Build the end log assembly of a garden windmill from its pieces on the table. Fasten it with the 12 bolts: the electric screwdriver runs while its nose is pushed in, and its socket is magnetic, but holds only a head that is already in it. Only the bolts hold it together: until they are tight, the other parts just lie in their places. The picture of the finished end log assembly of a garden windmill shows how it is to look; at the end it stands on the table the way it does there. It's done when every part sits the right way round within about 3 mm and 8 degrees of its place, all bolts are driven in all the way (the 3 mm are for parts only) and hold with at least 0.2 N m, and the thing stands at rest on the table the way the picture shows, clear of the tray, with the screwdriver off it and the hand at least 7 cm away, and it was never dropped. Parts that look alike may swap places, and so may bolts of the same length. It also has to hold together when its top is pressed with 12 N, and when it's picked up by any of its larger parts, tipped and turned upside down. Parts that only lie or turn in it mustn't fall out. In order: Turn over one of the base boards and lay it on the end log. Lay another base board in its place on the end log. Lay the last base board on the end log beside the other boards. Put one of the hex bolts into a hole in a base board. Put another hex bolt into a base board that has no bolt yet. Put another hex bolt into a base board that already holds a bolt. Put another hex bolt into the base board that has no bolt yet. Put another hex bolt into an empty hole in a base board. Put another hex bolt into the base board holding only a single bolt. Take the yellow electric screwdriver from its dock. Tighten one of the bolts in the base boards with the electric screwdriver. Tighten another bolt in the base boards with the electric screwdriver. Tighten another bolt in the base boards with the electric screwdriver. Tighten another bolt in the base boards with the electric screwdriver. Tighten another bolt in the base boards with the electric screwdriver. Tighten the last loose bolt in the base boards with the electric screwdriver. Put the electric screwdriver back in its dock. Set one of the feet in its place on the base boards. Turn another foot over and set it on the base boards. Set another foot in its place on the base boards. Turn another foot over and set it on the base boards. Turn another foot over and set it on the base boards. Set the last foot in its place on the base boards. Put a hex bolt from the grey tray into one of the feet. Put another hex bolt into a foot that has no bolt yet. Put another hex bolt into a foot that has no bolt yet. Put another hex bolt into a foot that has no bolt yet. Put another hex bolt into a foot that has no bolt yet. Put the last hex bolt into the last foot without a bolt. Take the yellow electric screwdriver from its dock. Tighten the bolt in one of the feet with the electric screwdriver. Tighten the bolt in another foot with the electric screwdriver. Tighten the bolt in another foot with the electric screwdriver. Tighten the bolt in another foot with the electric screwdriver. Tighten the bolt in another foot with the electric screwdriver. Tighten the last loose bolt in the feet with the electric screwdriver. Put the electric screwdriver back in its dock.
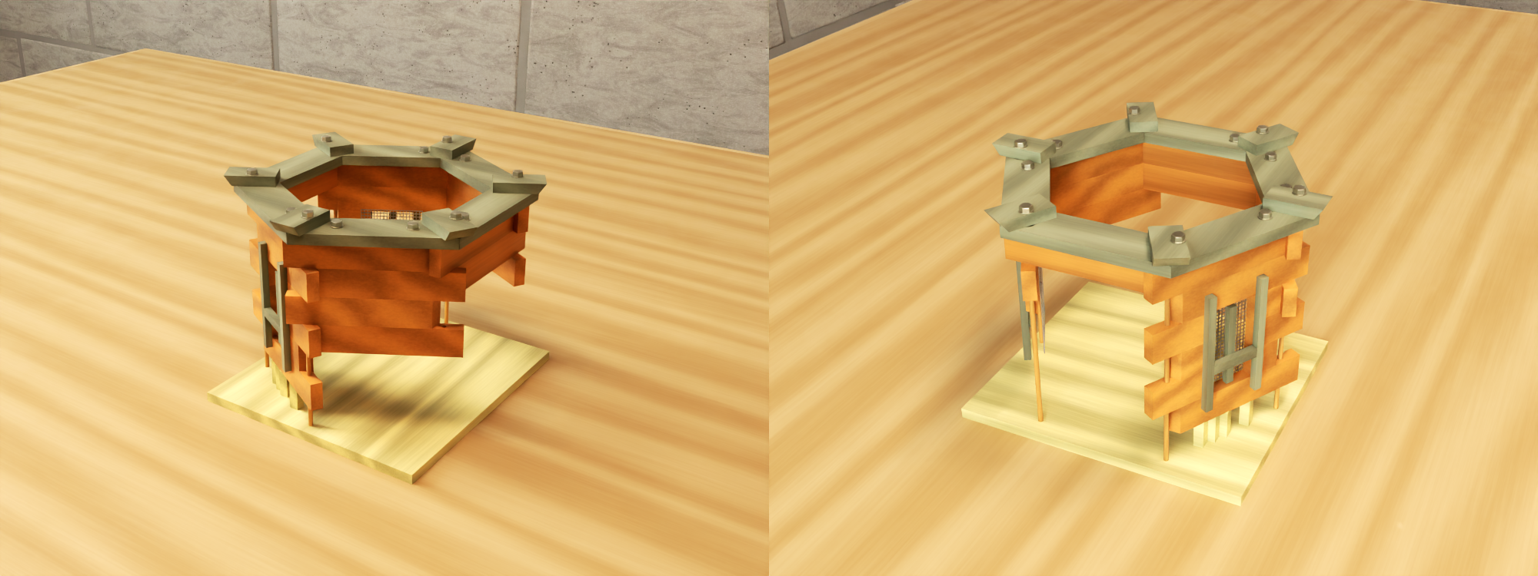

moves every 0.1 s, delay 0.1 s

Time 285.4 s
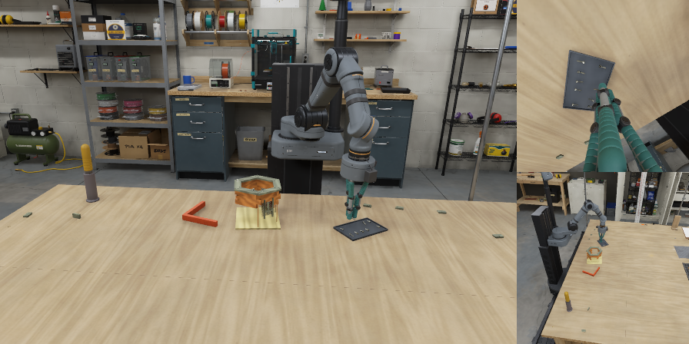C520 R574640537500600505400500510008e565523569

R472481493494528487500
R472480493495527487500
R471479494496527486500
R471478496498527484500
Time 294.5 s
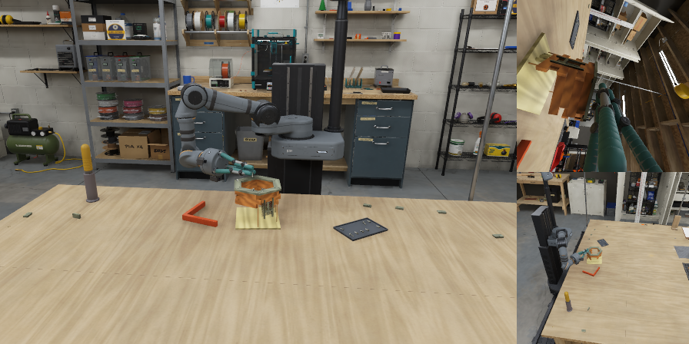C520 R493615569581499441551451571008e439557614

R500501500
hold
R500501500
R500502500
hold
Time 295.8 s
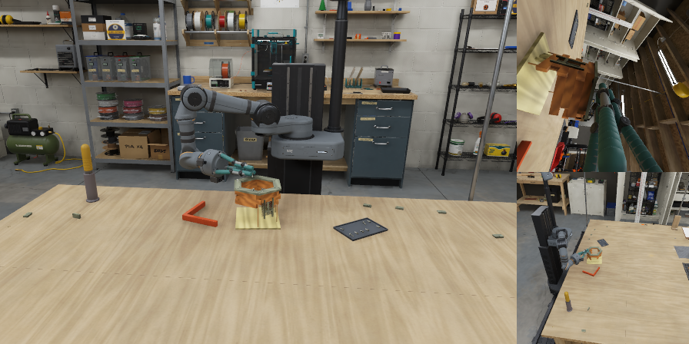C520 R493615569581498441550451571008e439558614

hold
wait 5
R500500500501500501500
R500499500
R500498501500499501500
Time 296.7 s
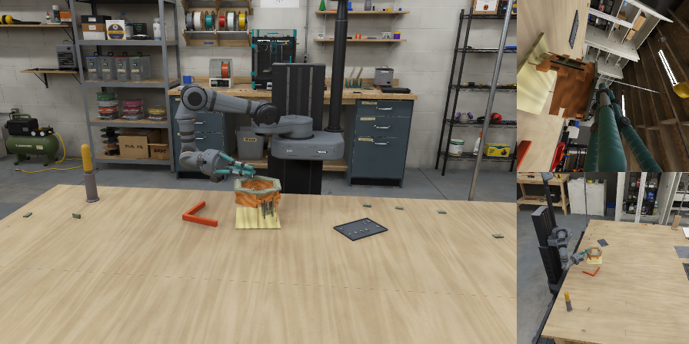C520 R493615569581499441551451571008e439558614

hold
R500500501
hold
R500501501
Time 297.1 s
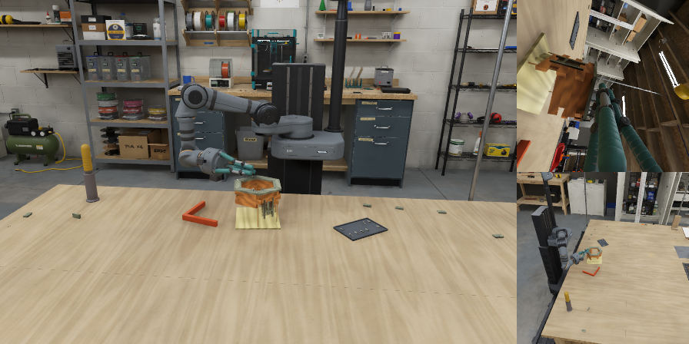C520 R493615569581499442550451571008e439557614

hold
R500502500
hold
R500501500
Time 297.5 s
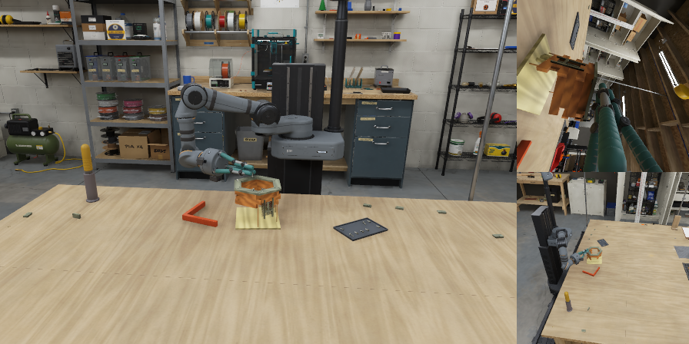C520 R493615570581499442550451571008e439557614

R500502500
hold
hold
R500503500
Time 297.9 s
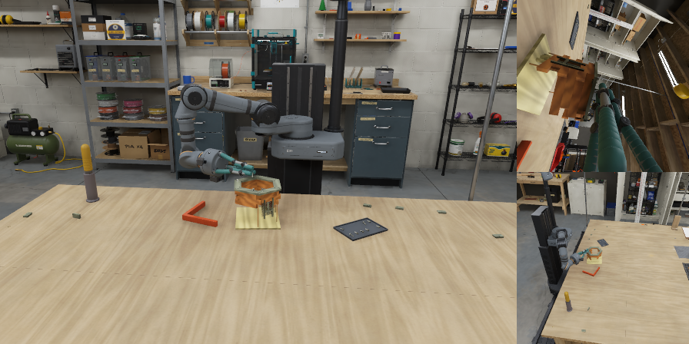C520 R493615570581499442550451571008e439558614

hold
R500504499
R500505499
R500500499500500500500
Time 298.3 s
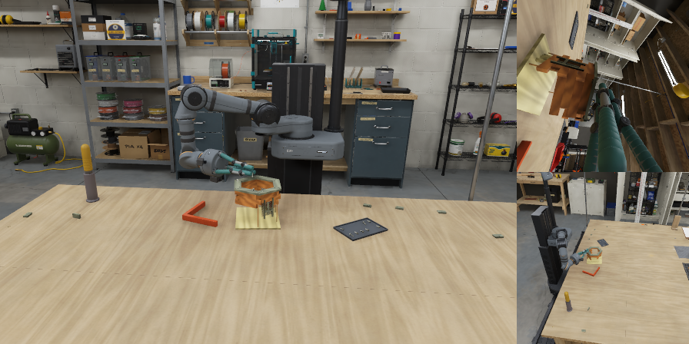C520 R493615570581498442550451571008e439558614

R500500499500500501500
hold
hold
hold
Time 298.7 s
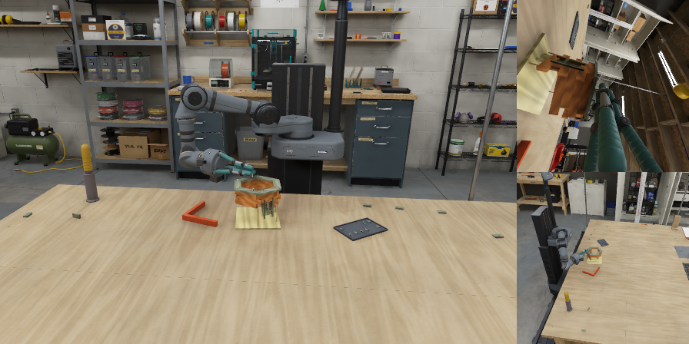C520 R493615569581499442550452572008e439558614

hold
hold
hold
hold
hold
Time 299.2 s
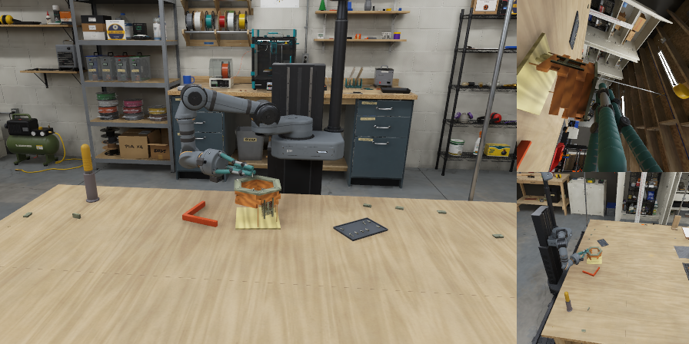C520 R493615569581498442550451571008e439558614

hold
hold
R500499500
R499499500
R499499499
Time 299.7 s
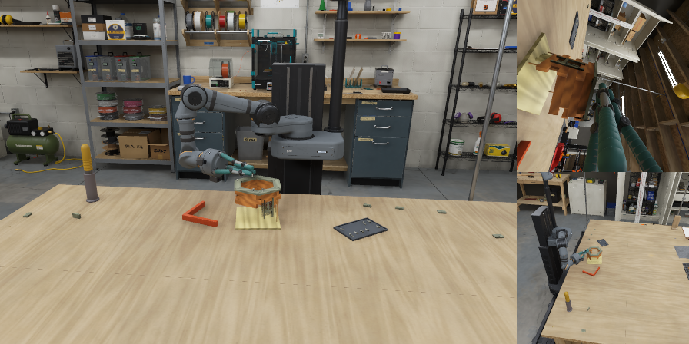C520 R492615569581499442550451571008e439558614

hold
hold
R500501500
R500502500
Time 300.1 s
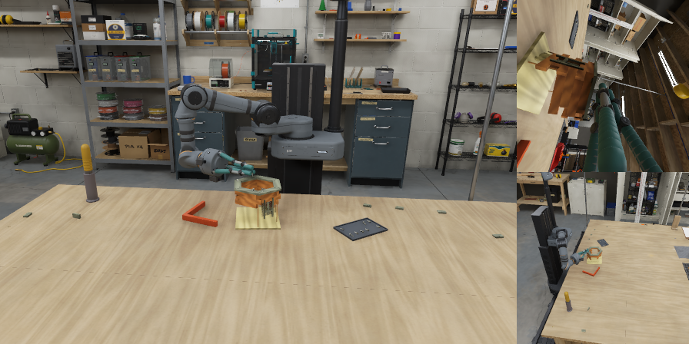C520 R492615569581498442550451571008e439558614

hold
hold
R500501499501500501500
R499502499
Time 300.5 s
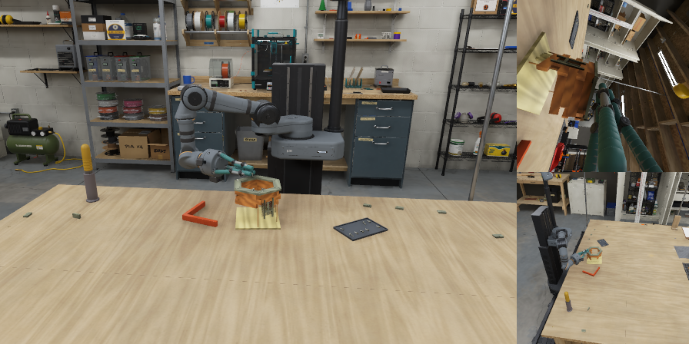C520 R492615569581498442550451571008e439558614

hold
R499503500
hold
R500504500
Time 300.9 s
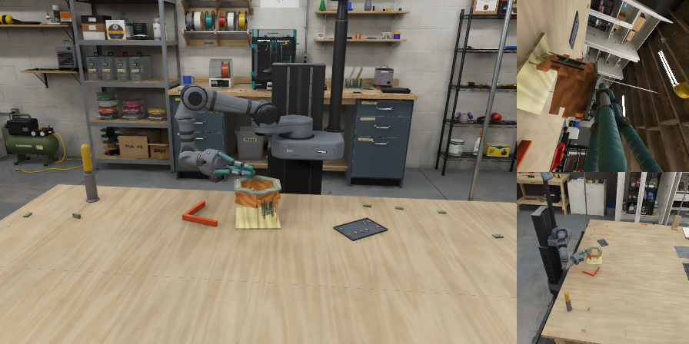C520 R492615569581498442550451571008e439558614

hold
R500500500500500500500
R500500500500500501500
hold
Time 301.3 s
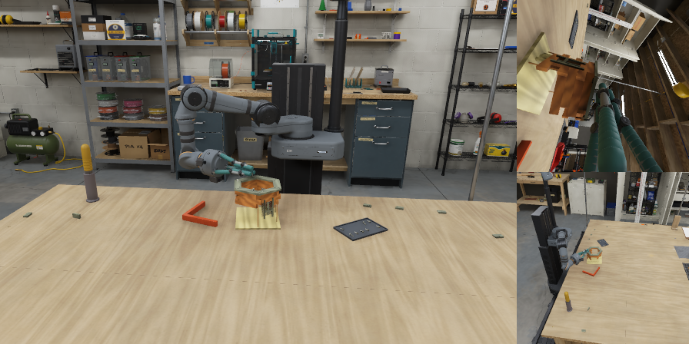C520 R492615569581498442550451571008e439558614

hold
hold
hold
hold
hold
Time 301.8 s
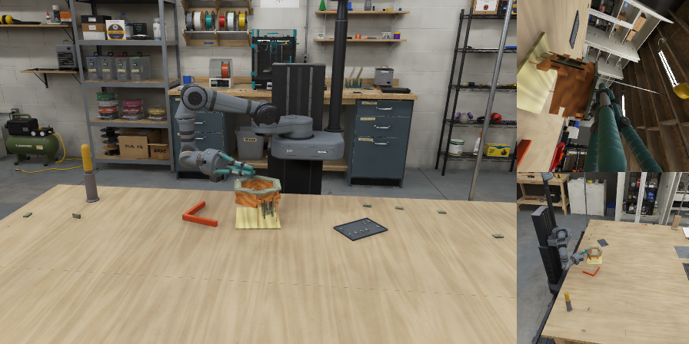C520 R492615569581499442551451571008e439558614

hold
hold
hold
R500499500
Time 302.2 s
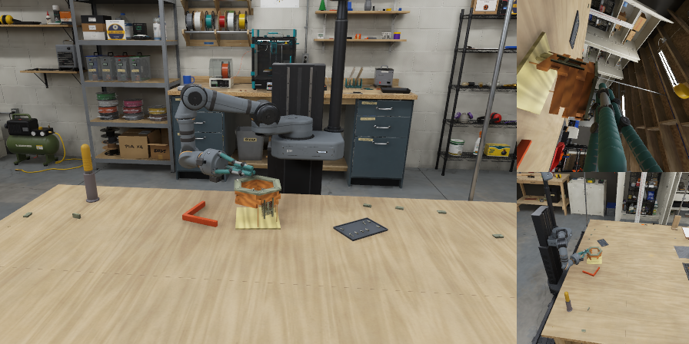C520 R492615569581499441551451571008e439558614

R499499501
hold
R499500501
hold
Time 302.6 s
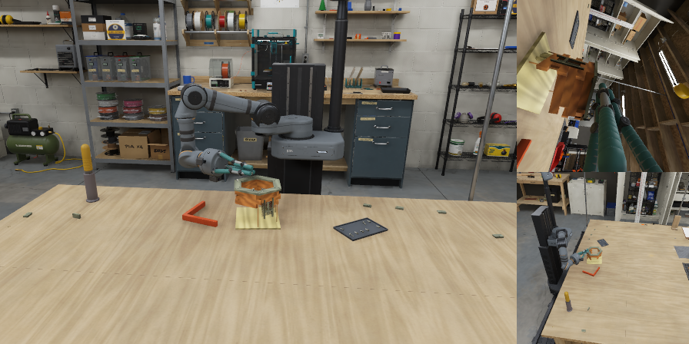C520 R492615569581499441551451571008e439557614

R500501500
hold
R500502500
hold
